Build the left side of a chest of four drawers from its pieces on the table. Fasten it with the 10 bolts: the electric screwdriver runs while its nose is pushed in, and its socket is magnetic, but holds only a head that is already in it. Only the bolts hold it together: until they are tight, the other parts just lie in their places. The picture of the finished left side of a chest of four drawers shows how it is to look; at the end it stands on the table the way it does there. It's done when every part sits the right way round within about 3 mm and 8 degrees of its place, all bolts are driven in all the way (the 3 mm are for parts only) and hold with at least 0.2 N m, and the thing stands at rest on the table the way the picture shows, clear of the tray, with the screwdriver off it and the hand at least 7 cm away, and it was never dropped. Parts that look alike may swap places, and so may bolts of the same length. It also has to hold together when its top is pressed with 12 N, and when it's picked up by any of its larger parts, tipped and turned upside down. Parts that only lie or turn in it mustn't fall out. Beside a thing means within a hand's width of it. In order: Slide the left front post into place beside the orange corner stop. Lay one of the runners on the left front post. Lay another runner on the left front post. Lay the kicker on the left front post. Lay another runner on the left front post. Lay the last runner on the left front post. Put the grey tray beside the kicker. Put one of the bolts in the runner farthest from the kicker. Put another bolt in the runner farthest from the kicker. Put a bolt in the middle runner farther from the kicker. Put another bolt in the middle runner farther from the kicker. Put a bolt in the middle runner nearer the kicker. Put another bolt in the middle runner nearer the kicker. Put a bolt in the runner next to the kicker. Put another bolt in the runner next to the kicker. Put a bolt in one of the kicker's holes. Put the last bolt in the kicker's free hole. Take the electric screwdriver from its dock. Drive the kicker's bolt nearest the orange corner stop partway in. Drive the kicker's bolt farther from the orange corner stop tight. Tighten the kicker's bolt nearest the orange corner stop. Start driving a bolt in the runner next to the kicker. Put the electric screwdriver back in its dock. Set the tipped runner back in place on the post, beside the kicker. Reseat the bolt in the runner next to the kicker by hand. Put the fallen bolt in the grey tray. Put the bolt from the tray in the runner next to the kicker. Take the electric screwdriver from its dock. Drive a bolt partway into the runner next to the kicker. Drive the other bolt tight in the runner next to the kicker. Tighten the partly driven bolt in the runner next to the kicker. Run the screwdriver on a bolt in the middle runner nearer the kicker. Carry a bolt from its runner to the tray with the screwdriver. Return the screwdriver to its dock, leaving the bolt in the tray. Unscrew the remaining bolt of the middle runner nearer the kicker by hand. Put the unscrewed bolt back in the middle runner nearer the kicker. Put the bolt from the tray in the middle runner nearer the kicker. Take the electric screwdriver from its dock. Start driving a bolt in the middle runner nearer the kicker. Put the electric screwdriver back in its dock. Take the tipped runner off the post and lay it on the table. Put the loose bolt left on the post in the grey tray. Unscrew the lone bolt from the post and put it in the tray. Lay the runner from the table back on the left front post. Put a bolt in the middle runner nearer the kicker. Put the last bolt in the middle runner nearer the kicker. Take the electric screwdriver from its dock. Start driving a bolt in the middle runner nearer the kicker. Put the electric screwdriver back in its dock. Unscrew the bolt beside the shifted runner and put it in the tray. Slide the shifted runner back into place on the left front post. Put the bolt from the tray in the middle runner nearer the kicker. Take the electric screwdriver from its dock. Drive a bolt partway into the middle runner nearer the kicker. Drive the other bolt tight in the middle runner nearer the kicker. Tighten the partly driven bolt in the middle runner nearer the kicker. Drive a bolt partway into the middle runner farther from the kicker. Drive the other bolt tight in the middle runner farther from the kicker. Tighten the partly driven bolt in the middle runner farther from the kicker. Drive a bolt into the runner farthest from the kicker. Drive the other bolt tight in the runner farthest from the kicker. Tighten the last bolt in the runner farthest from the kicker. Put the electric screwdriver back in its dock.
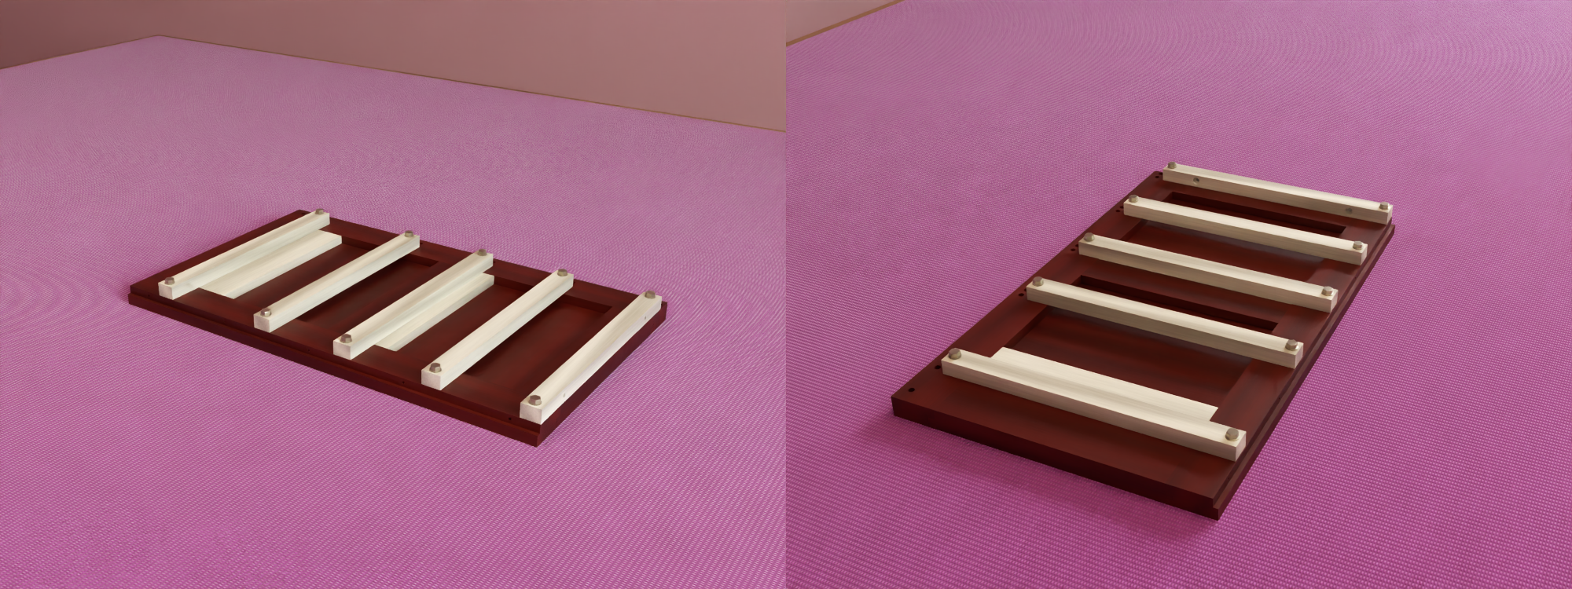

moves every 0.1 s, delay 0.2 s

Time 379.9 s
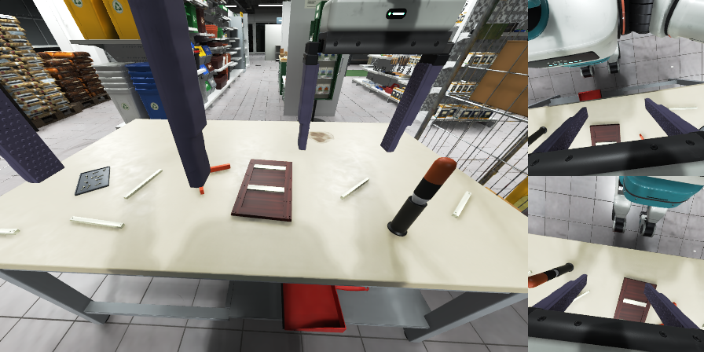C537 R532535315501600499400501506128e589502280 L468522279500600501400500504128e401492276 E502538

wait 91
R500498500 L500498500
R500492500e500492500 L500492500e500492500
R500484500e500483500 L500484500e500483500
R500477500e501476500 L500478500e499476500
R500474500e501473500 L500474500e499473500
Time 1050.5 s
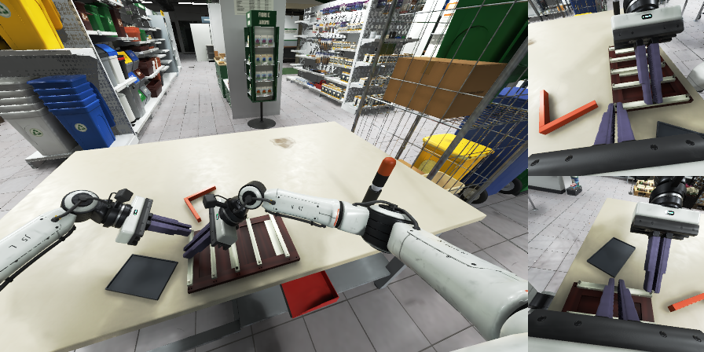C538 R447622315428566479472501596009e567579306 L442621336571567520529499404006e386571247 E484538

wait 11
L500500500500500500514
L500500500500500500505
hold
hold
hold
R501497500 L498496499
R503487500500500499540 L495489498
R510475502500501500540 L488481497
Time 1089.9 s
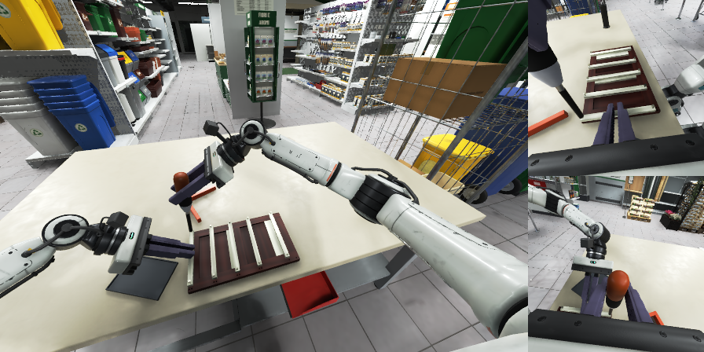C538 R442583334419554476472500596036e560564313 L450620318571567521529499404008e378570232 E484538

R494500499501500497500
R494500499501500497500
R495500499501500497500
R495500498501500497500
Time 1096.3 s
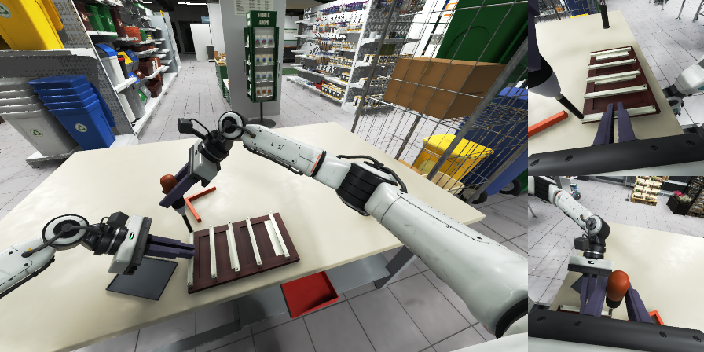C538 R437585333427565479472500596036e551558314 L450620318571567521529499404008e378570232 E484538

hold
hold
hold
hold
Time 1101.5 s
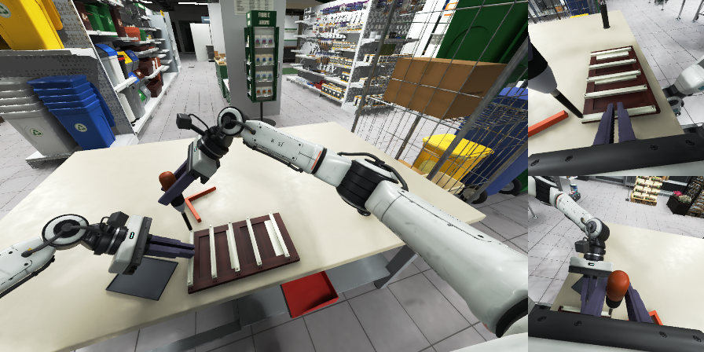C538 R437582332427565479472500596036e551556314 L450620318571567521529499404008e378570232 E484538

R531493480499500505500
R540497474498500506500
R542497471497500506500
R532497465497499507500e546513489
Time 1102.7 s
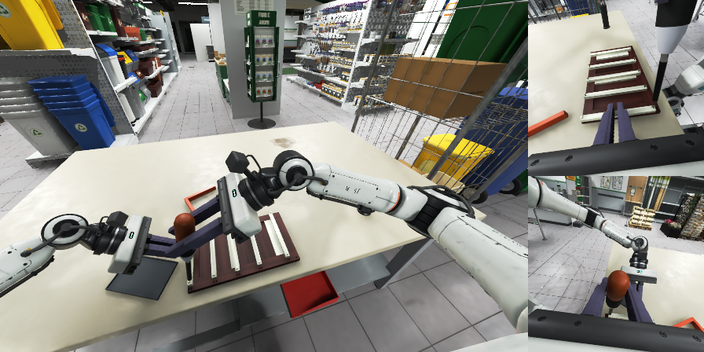C538 R458579296415547475472500596036e586569307 L450620318571567521529499404008e378570232 E484538

R500502500
R500501500
hold
hold
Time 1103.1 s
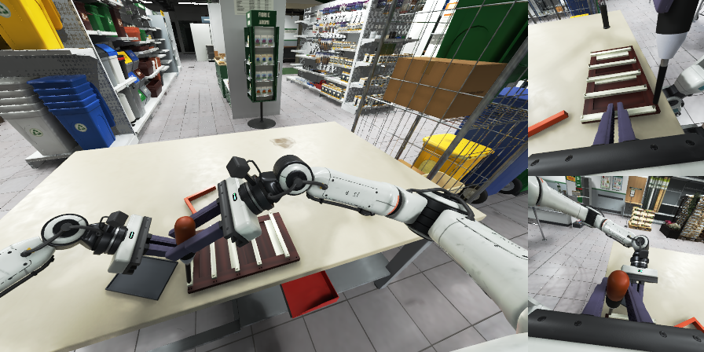C538 R458581296415546476472500596036e587570306 L450620318571567521529499404008e378570232 E484538

hold
hold
hold
hold
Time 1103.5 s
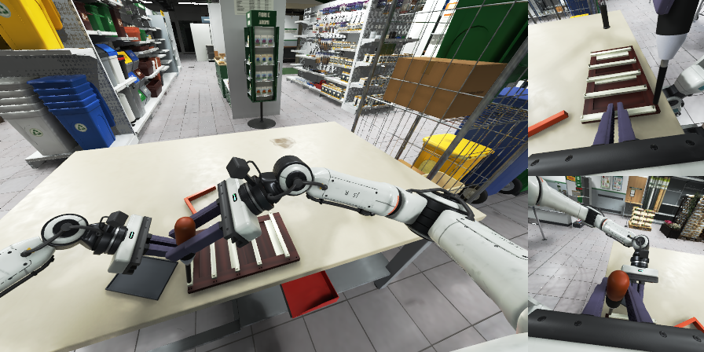C538 R458581296415546475472500596036e587570306 L450620318571567521529499404008e378570232 E484538

hold
hold
hold
hold
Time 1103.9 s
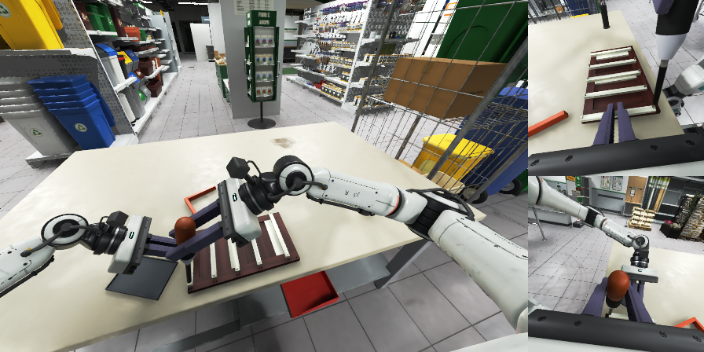C538 R458581296415546476472500596036e587570306 L450620318571567521529499404008e378570232 E484538

hold
hold
hold
hold
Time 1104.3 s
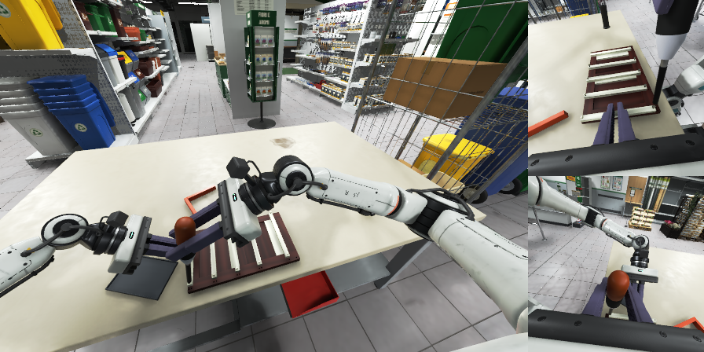C538 R458581296415546476472500596036e587570306 L450620318571567521529499404008e378570232 E484538

hold
hold
hold
hold
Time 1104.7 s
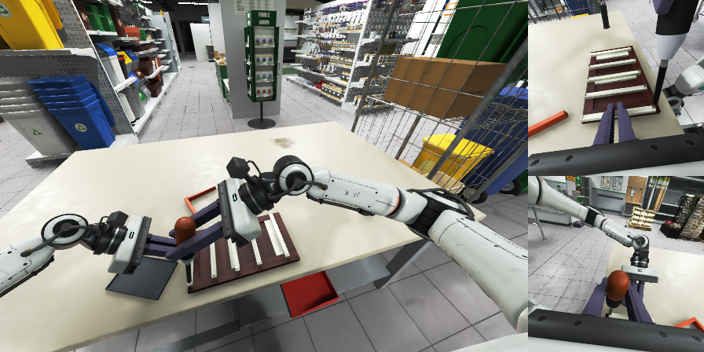C538 R458581296415546476472500596036e587570306 L450620318571567521529499404008e378570232 E484538

hold
hold
hold
hold
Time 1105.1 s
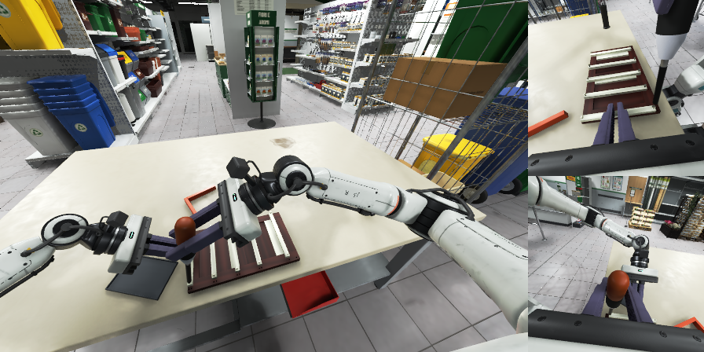C538 R458581296415546476472500596036e587570306 L450620318571567521529499404008e378570232 E484538

hold
hold
hold
hold
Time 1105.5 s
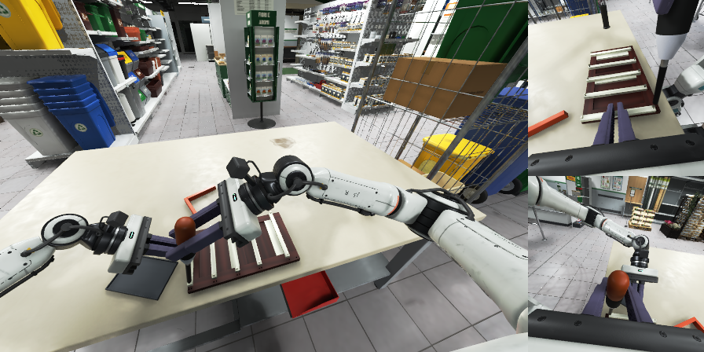C538 R458581296415546476472500596036e587570306 L450620318571567521529499404008e378570232 E484538

hold
hold
hold
hold
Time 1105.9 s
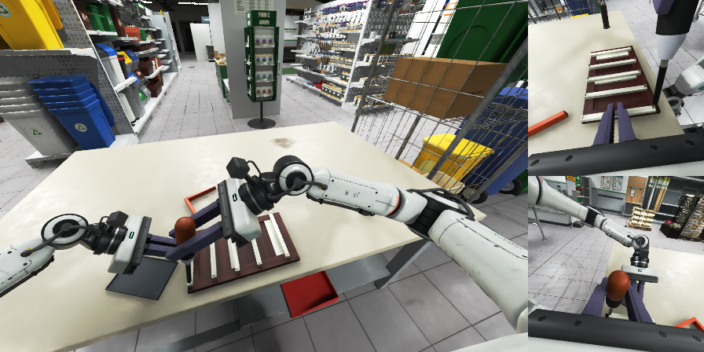C538 R458581296415546476472500596036e587570306 L450620318571567521529499404008e378570232 E484538

hold
hold
hold
hold
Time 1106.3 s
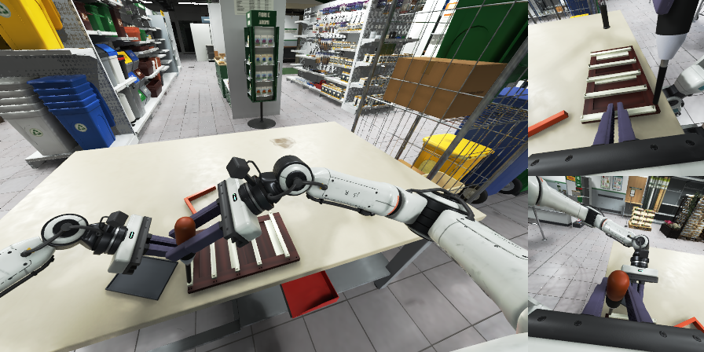C538 R458581296415546476472500596036e587570306 L450620318571567521529499404008e378570232 E484538

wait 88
R500501501
R500503502499500500500
R500504502
R500503501
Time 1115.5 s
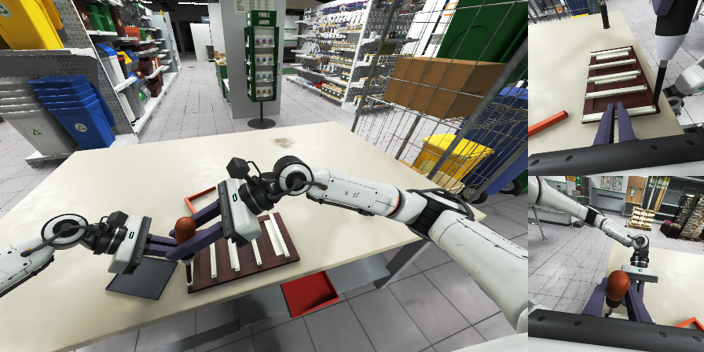C538 R458581296415546475472500596036e587570306 L450620318571567521529499404008e378570232 E484538

R500502500
R500502500
R499501501
R499501502
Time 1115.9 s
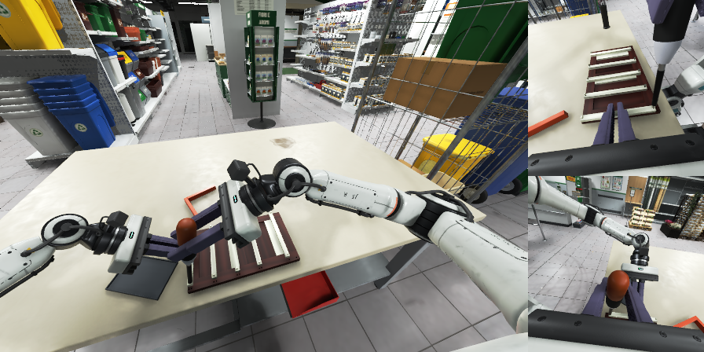C538 R458583297415546475472501596036e587571305 L450620318571567521529499404008e378570232 E484538

R498501502
R499501499
R498501498
R496501498500500499500
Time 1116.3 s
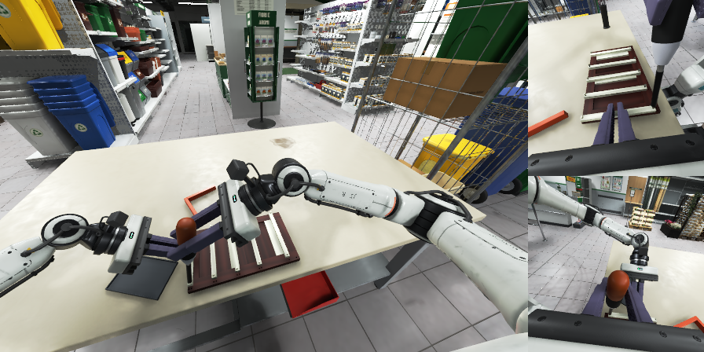C538 R457583297415546475472501596036e586571306 L450620318571567521529499404008e378570232 E484538

R494501499500500498500
R494500499501500497500
R494500499501500498500
R495500499500500498500
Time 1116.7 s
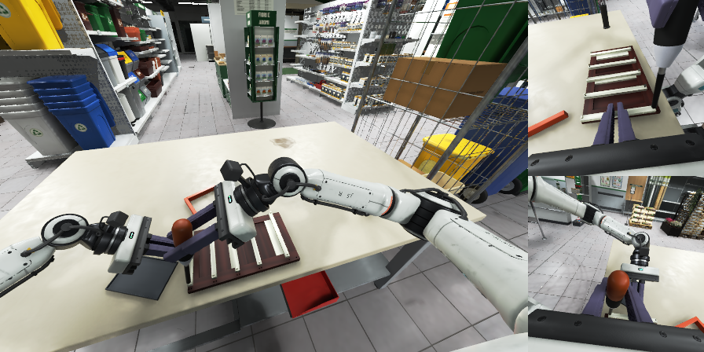C538 R455583296416548476473501596036e584570307 L450620318571567521529499404008e378570232 E484538

R494500499501500498500
R494500499501500497500
R494500499501500497500
R495500499501500498500
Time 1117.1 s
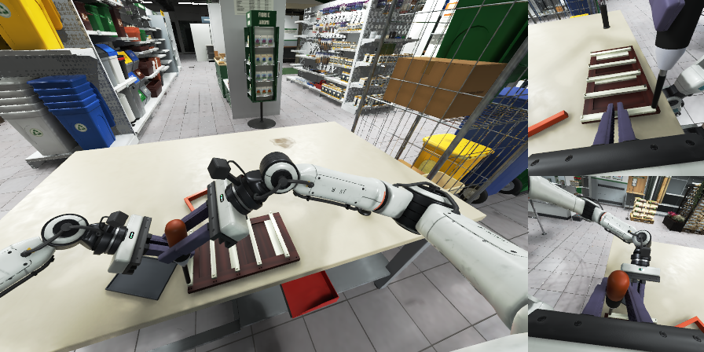C538 R453583296418553476472501596036e580568309 L450620318571567521529499404008e378570232 E484538

R495500499501500498500
R494500499501500497500
R494500499501500497500
R494500499501500497500
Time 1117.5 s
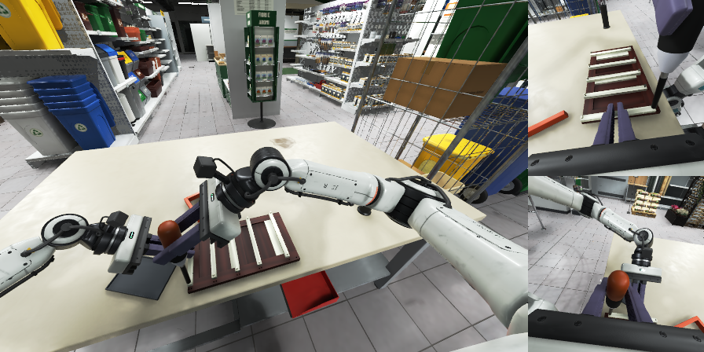C538 R451583295421557477472501596036e576566311 L450620318571567521529499404008e378570232 E484538

R495500499501500497500
R495500499501500497500
R495500499501500497500
R497501499501500498500
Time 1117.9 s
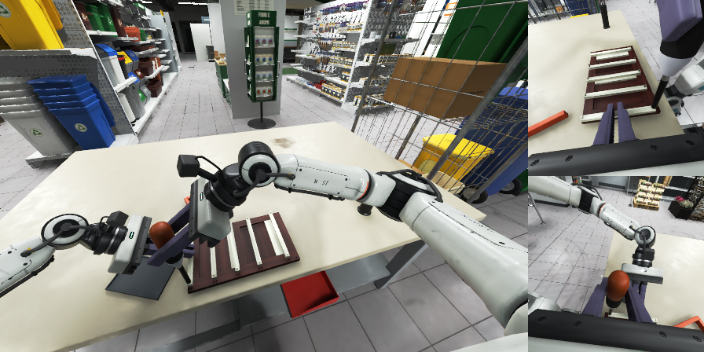C538 R449584295425562478472501596036e571563312 L450620318571567521529499404008e378570232 E484538

R499503500
R500504501
R500505501
R500505501
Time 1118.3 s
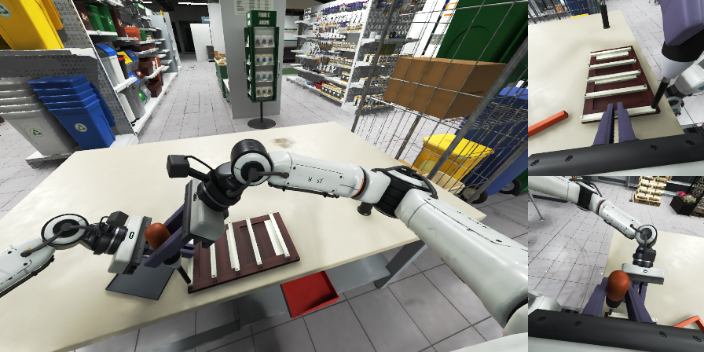C538 R448584295427564478472501596036e569561313 L450620318571567521529499404008e378570232 E484538

R500505501
R500505501
hold
hold
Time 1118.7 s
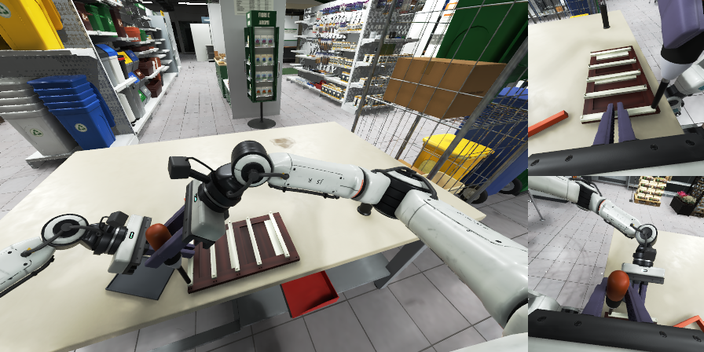C538 R448584295427564478472501596036e569562313 L450620318571567521529499404008e378570232 E484538

R500505500
hold
hold
R500505501
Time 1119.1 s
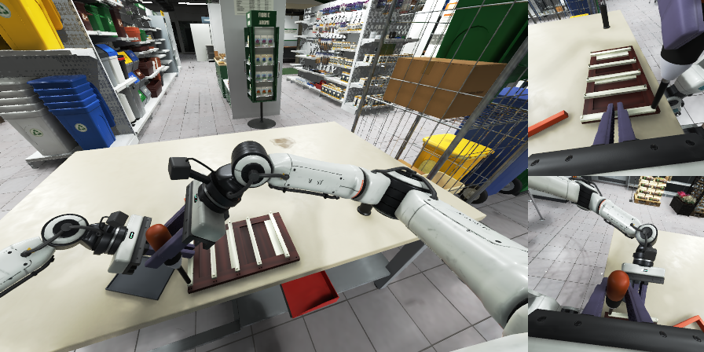C538 R448585294427564478472501596036e569562313 L450620318571567521529499404008e378570232 E484538

hold
hold
hold
hold
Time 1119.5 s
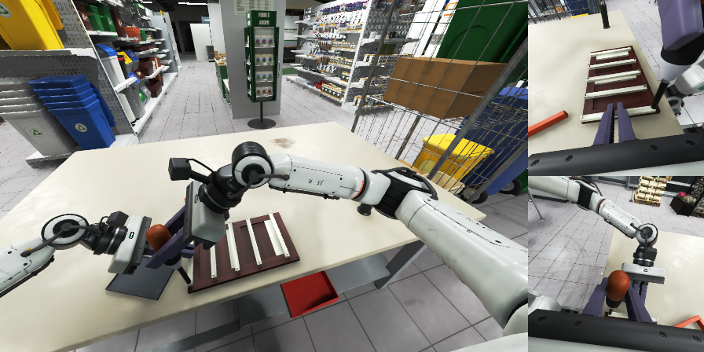C538 R448585295427564478472501596036e569562313 L450620318571567521529499404008e378570232 E484538

hold
hold
hold
R500505501
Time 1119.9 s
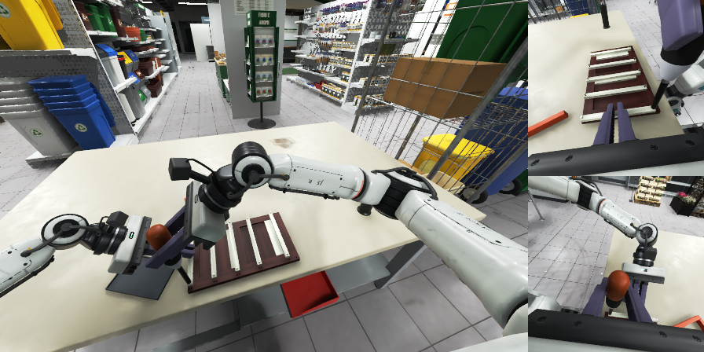C538 R448585295427564478472501596036e569562313 L450620318571567521529499404008e378570232 E484538

hold
hold
hold
hold
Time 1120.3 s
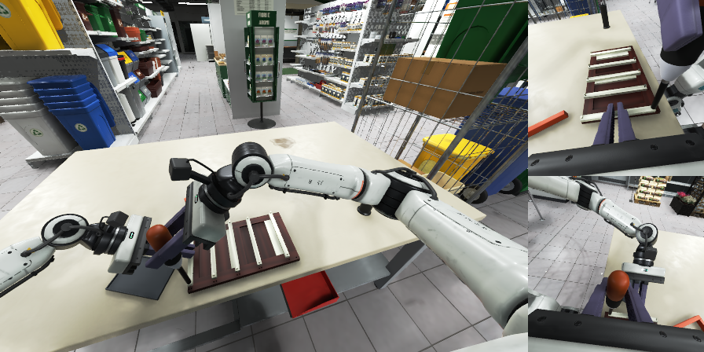C538 R448585295427564478472501596036e569562313 L450620318571567521529499404008e378570232 E484538

R500505501
hold
hold
hold
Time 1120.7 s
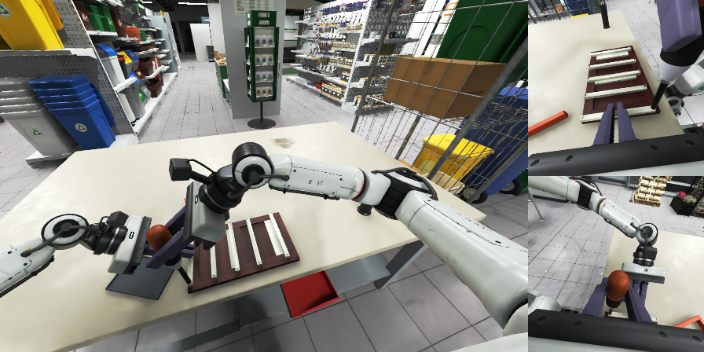C538 R448585295427564478472501596036e569562313 L450620318571567521529499404008e378570232 E484538

hold
hold
hold
hold
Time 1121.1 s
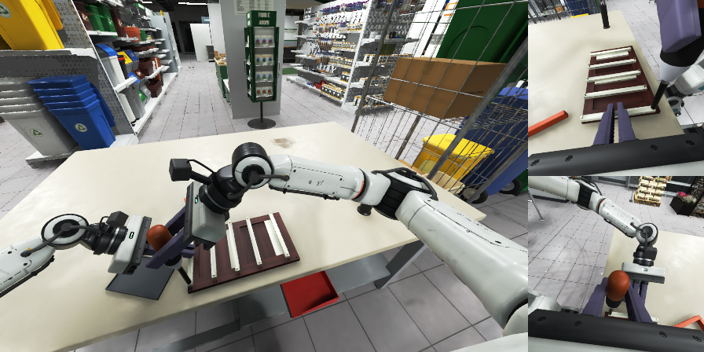C538 R448585295426564478472501596036e569562313 L450620318571567521529499404008e378570232 E484538

R500505501
hold
hold
hold
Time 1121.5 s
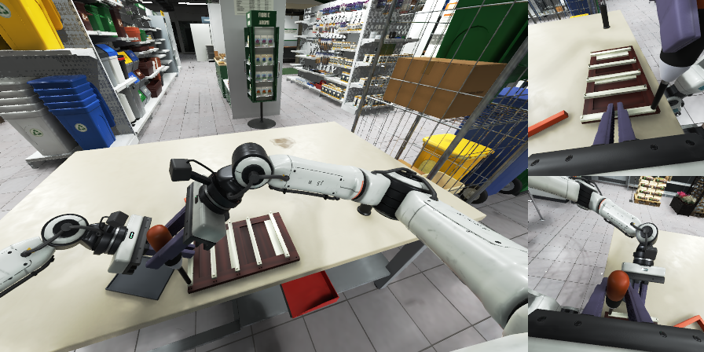C538 R448585295426564478472501596036e569562313 L450620318571567521529499404008e378570232 E484538

hold
hold
hold
R500505500
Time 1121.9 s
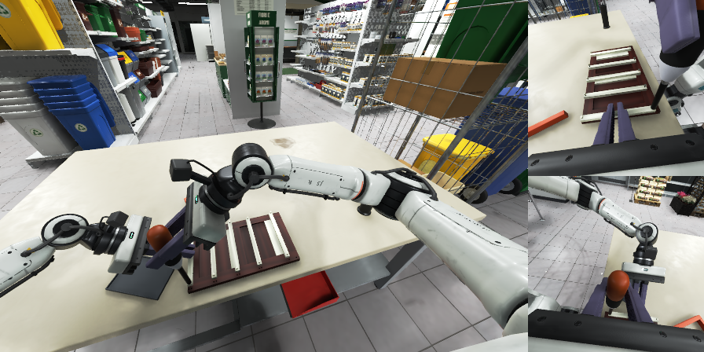C538 R448586295426564478472501596036e569562313 L450620318571567521529499404008e378570232 E484538

hold
hold
hold
R500505501
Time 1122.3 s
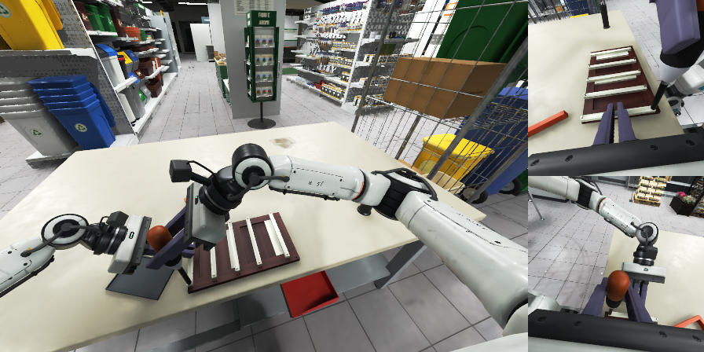C538 R448586295426564478472501596036e569562313 L450620318571567521529499404008e378570232 E484538

hold
hold
hold
hold
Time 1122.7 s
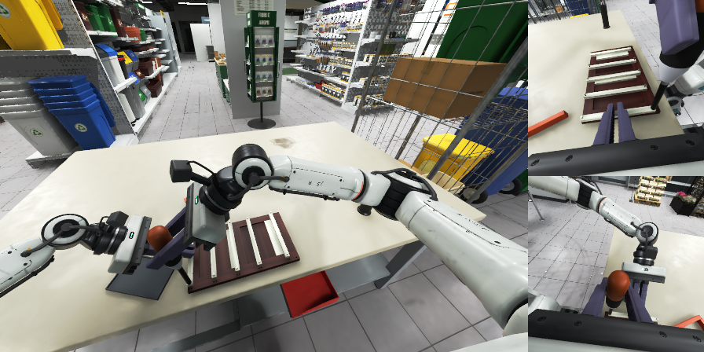C538 R448586295426564478472501596036e569562313 L450620318571567521529499404008e378570232 E484538

R500505501
hold
hold
hold
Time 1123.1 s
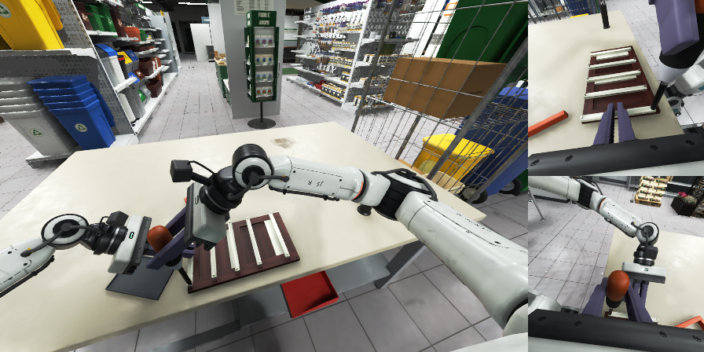C538 R448586295426564478472501596036e569563313 L450620318571567521529499404008e378570232 E484538

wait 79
R500503501
R500500501
R500499501
R500498500
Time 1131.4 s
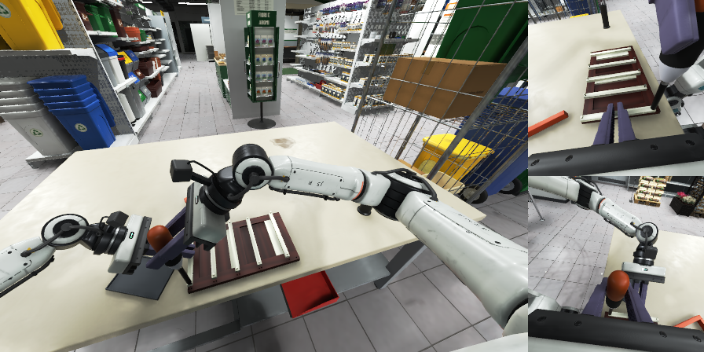C538 R448586295426564478472501596036e569563313 L450620318571567521529499404008e378570232 E484538

R500497500
R500495501
R500492501
R501489501
